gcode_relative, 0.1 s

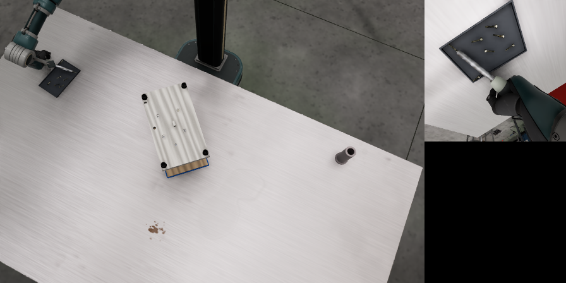R 466 -481 38, -84 -33 -44, 50 -13 -86, 0, tips 35 64 102, 20 37 68, 6 37 68, -10 32 63, -22 31 60. Base. Camera 885 477 1310, -28 -13 -95, -44 90 1

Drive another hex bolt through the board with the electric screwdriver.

G91 G1 X7.0 Y-0.3 Z-0.1 A0.0 B0.0 C2.9 S0.0
